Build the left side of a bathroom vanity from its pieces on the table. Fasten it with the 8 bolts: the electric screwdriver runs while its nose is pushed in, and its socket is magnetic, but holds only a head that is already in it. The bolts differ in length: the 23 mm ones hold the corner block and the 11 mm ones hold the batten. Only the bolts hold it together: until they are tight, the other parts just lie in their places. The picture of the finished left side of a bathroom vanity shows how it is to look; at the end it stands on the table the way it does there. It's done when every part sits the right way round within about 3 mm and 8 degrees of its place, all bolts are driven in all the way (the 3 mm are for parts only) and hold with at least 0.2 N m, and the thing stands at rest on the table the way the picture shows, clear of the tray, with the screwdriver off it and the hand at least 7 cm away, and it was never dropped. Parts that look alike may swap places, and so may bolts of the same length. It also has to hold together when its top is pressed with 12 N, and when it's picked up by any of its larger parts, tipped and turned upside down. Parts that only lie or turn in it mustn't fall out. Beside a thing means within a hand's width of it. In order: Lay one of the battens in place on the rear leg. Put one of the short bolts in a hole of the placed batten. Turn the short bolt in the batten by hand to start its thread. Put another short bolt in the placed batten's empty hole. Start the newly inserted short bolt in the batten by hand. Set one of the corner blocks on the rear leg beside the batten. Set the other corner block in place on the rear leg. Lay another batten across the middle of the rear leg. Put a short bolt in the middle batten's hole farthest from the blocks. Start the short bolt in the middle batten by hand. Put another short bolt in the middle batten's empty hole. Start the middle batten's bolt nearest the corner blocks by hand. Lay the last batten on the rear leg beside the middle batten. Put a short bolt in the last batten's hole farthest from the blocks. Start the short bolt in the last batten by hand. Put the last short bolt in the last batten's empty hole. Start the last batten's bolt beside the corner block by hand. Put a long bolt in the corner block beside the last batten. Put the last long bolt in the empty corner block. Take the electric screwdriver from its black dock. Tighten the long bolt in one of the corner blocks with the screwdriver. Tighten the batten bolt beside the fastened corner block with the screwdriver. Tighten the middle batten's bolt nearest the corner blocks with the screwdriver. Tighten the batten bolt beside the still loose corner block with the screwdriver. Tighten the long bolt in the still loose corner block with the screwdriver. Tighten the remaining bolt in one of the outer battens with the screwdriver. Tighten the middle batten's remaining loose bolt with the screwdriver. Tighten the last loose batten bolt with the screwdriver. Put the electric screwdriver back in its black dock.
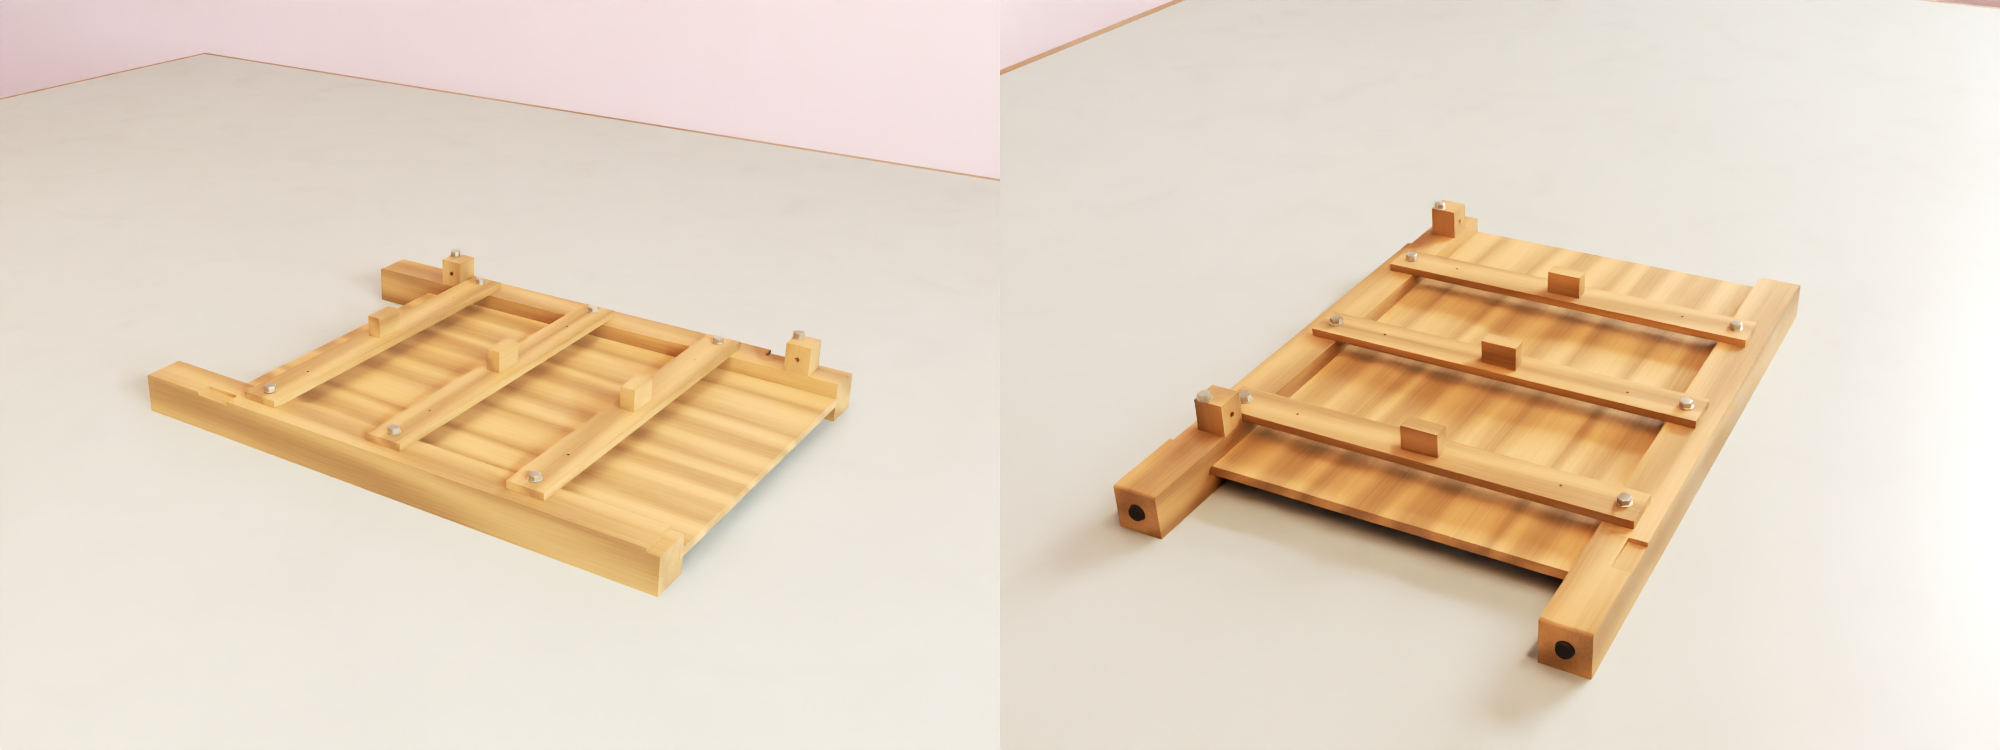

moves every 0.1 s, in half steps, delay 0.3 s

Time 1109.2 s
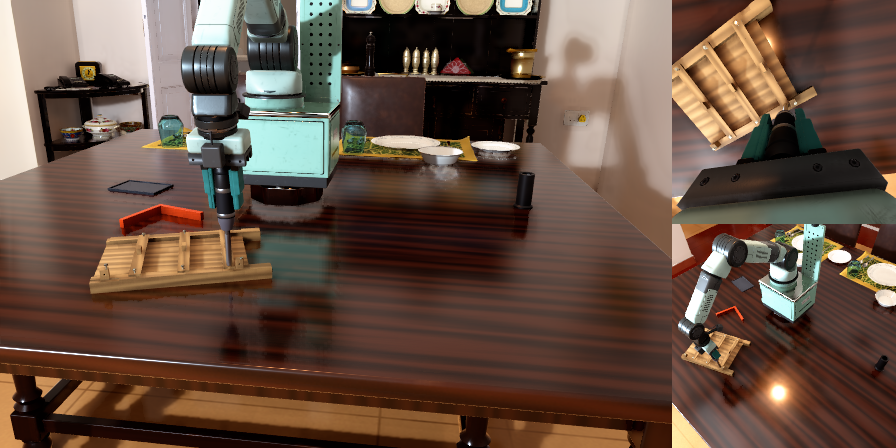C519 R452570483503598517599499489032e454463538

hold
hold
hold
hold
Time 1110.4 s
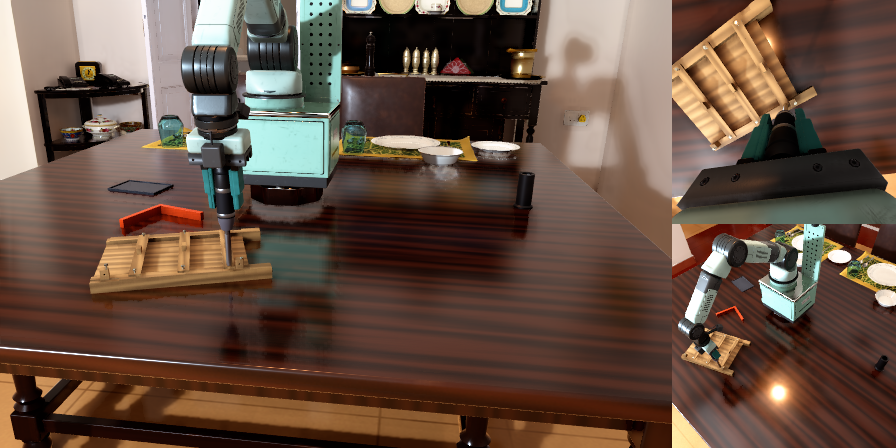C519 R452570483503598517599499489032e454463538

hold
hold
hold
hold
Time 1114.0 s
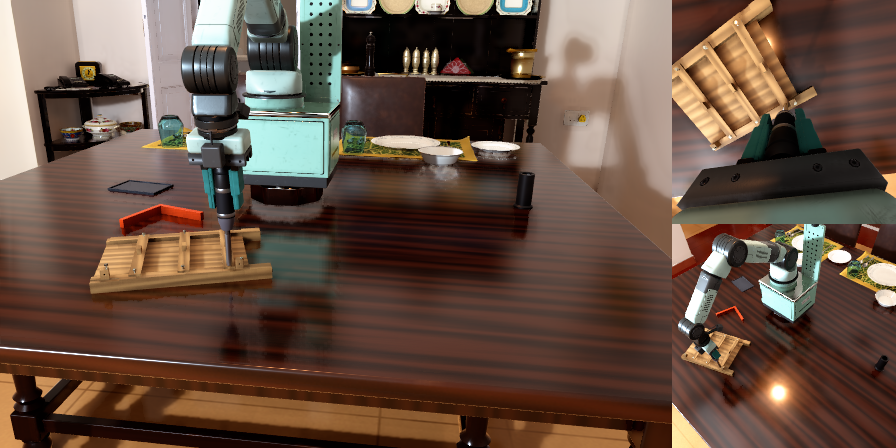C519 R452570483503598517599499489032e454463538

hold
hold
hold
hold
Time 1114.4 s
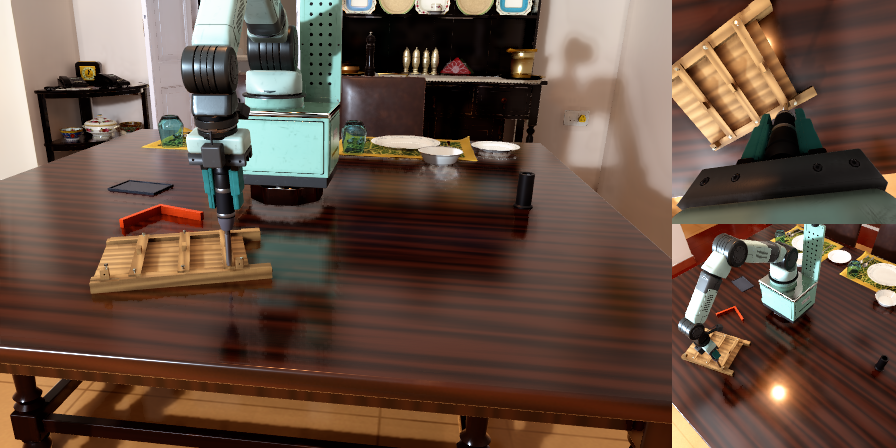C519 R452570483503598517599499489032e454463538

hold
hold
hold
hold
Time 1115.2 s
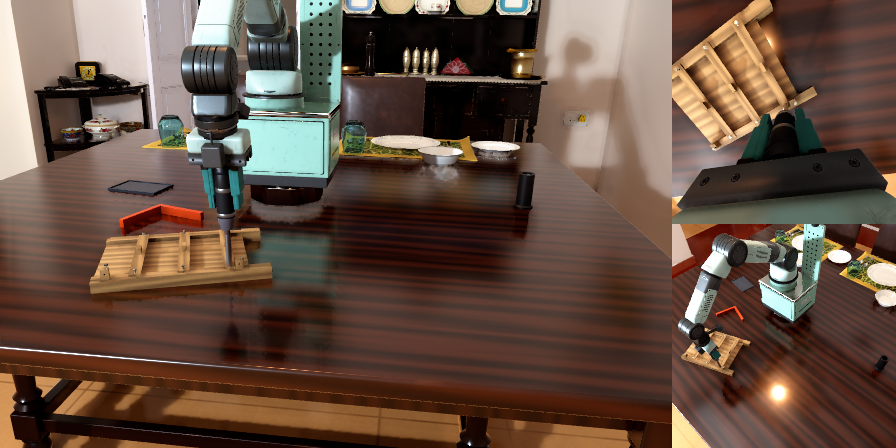C519 R452570483503598517599499489032e454463538

hold
hold
hold
hold
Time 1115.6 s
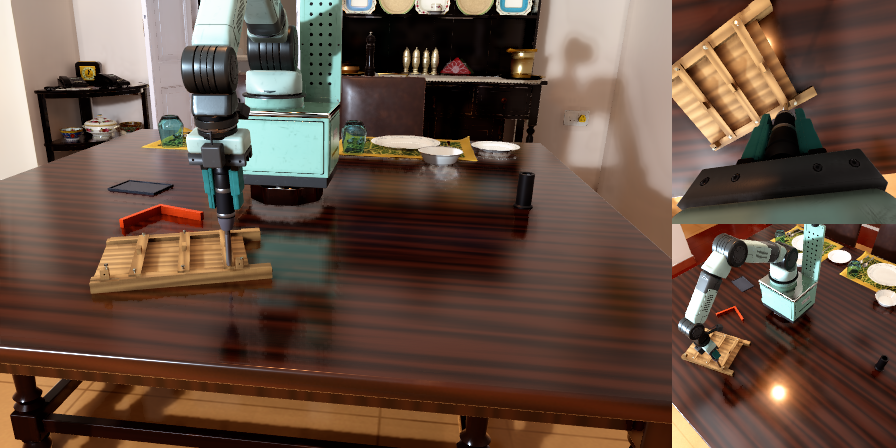C519 R452570483503598517599499489032e454463538

hold
hold
hold
hold
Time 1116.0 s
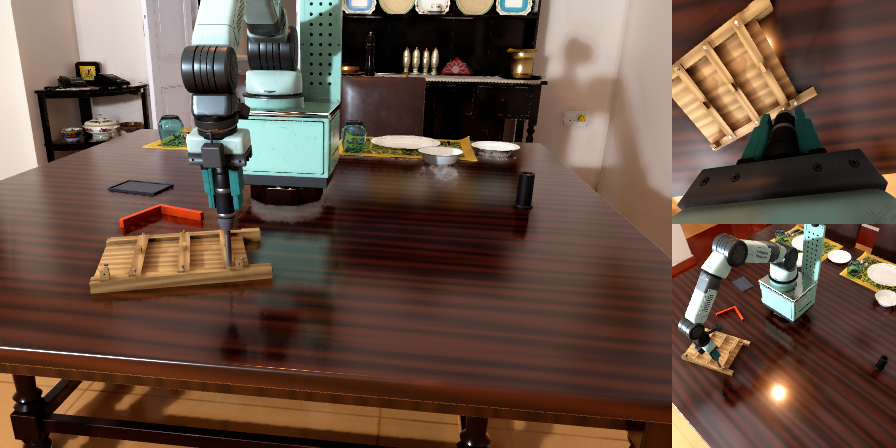C519 R452570483503598517599499489032e454463538

hold
hold
hold
hold
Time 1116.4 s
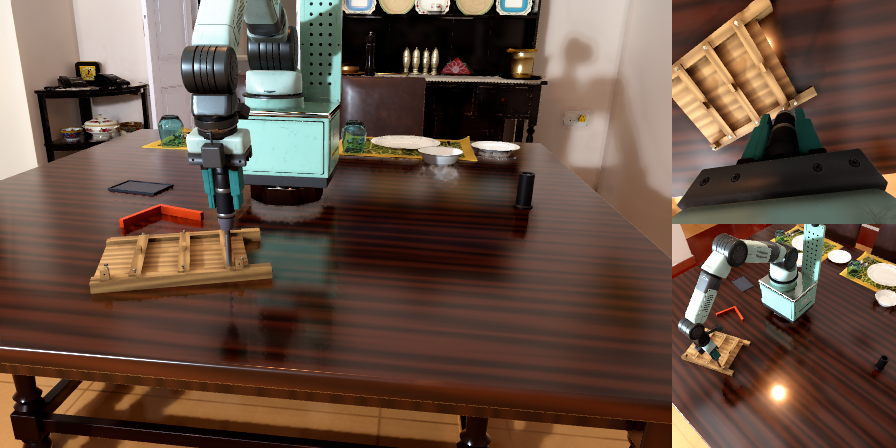C519 R452570483503598517599499489032e454463538

R502506504
R502500504
R499498504502500494500
R488500507501500484500
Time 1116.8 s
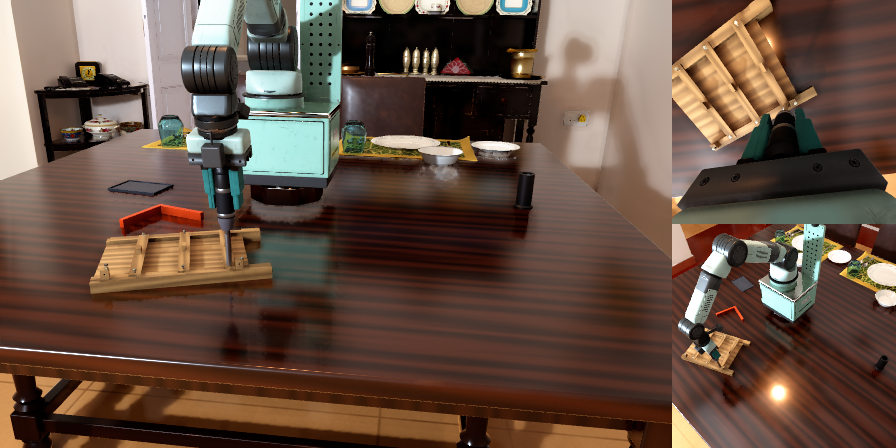C519 R452570483503598517599499489032e454463538

R478504507499500473500
R471508507499500468500
R471510507499500468500
R471510507499500466500
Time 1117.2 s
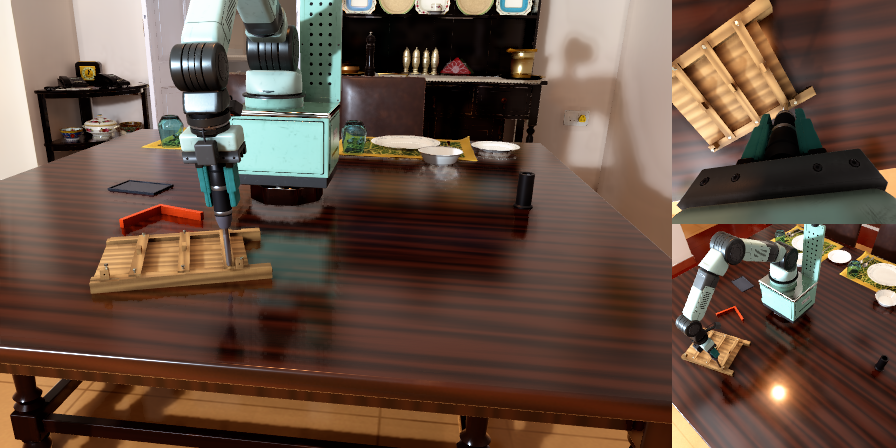C519 R449569484513598516599489489032e447462539

R473510508498500470500
R481508507500498478500
R489502505502498487500
R497496505
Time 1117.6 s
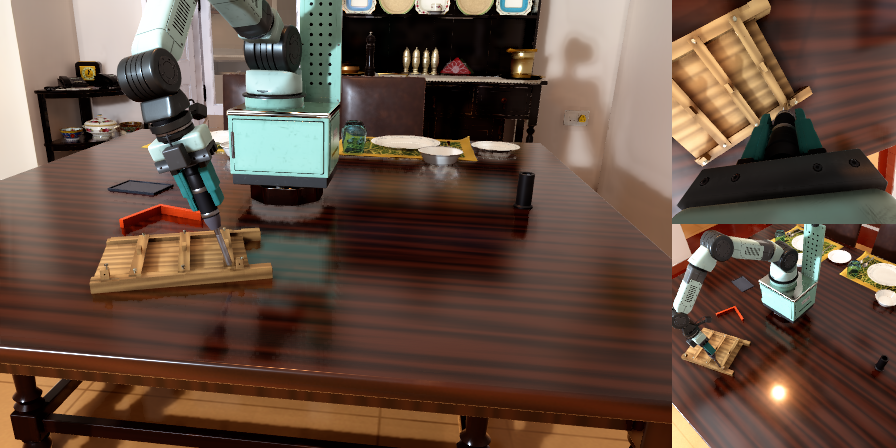C519 R442570485536593513593466489032e431466541

R499484502
R498470499503500502500
R494462494502504508500
R487462487504506519500
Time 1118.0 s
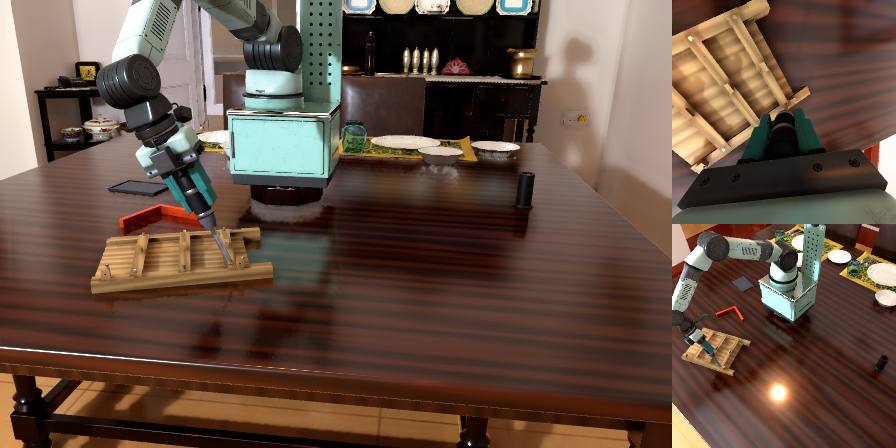C519 R441570485541590514591460490032e428468541

R479470481506508528500
R469480474503510531500
R465490474503510531500
R470500477502510533500
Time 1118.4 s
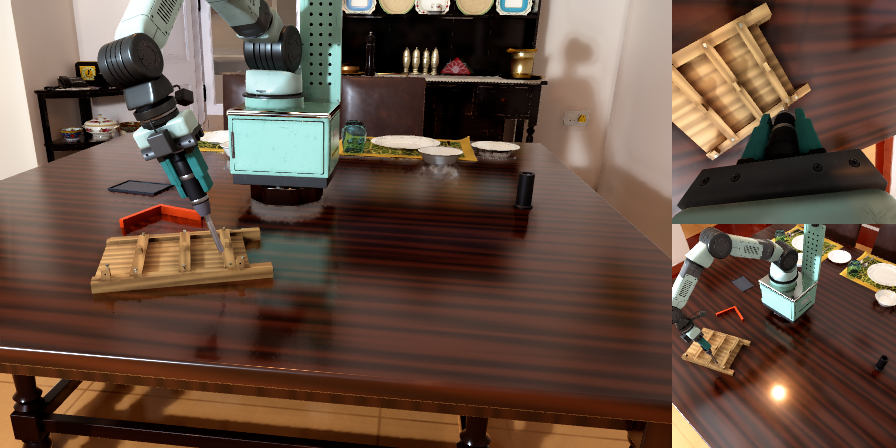C519 R438562483529594515595473485032e434463542

R481510482500510529500
R491520489499506519500
R496522495501502510500
R498512499
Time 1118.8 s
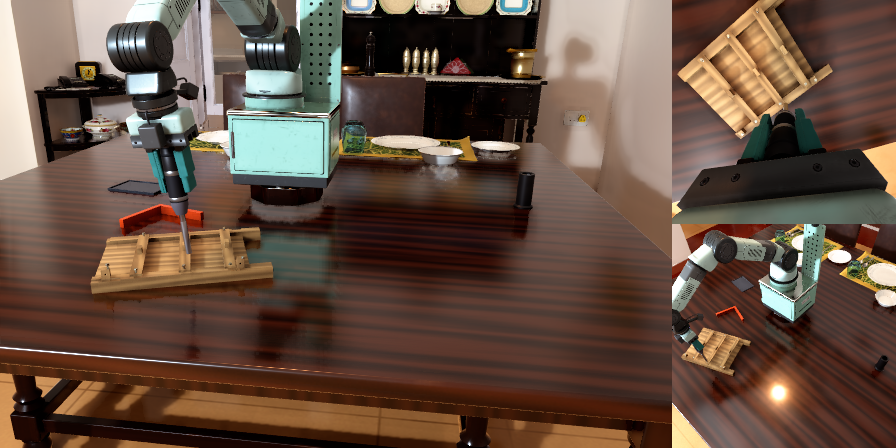C519 R432562478508599515597495477032e442465539

hold
hold
hold
hold
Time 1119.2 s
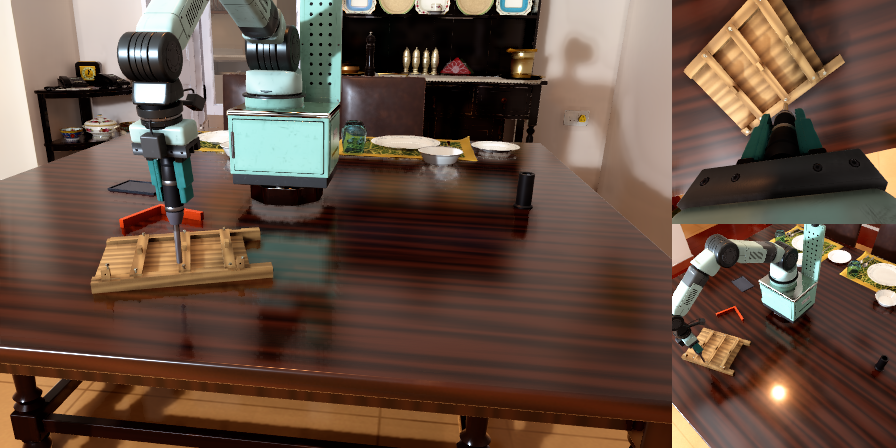C519 R432565477504599515597499476032e444466537

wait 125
R501500503
R503502507
R505504511
R505504511
R504502508
R502500504
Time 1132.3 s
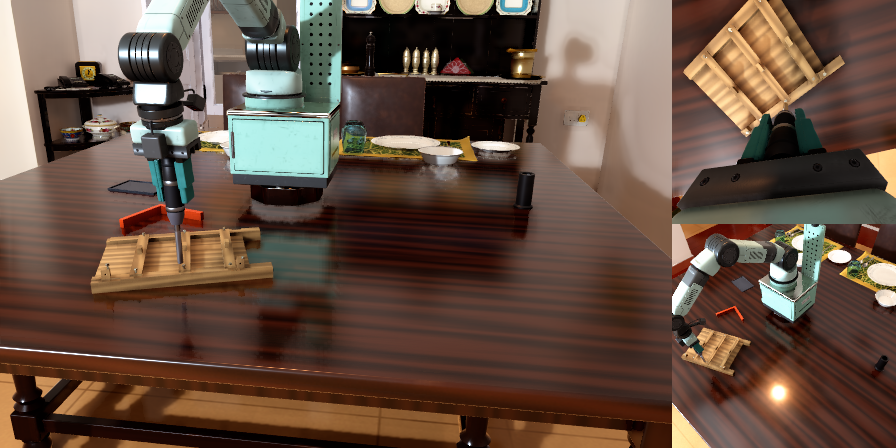C519 R432566478504599515597499476032e444465538

R500500500
R498502499
hold
R500500500
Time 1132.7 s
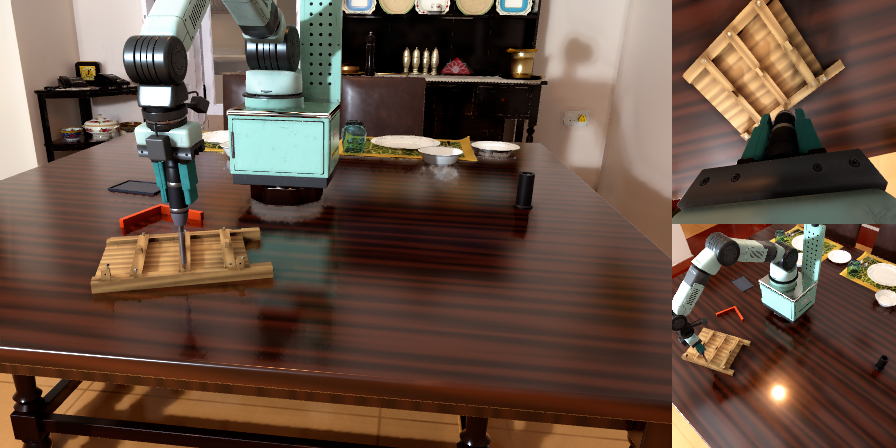C519 R433567480504599515597499476032e444465538

R500500500
R500502500
R500502500
hold
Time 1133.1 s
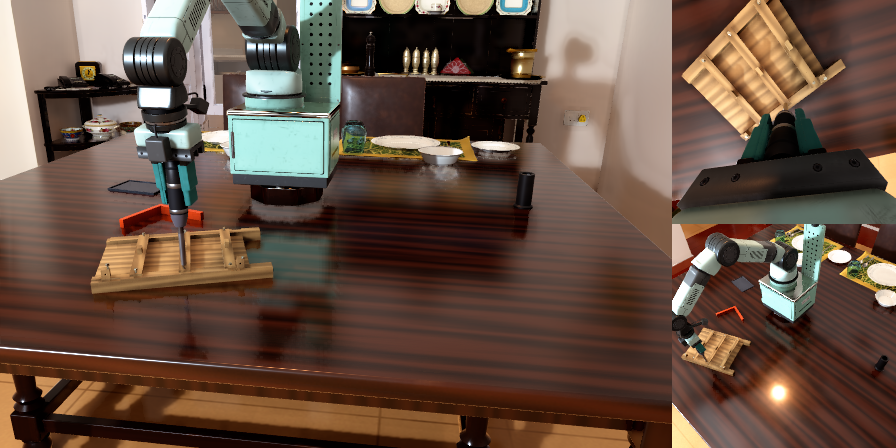C519 R433567480504599515597499476032e444465538

hold
hold
hold
hold
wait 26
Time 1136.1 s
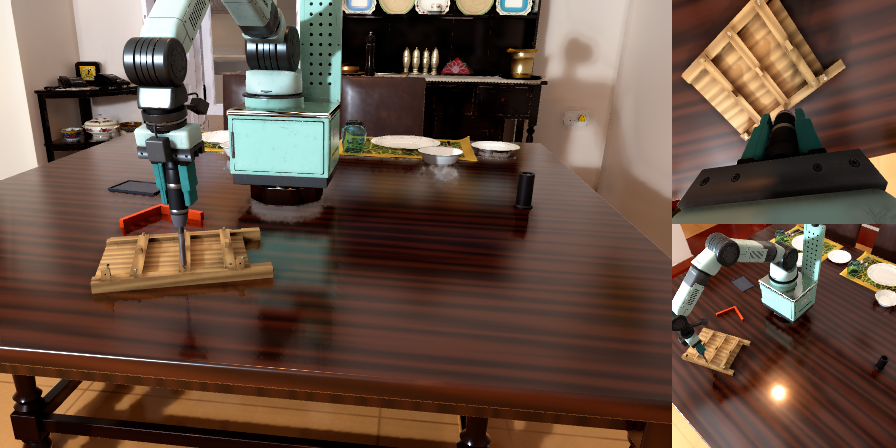C519 R433567480504599515597499476032e444465538

hold
hold
hold
hold
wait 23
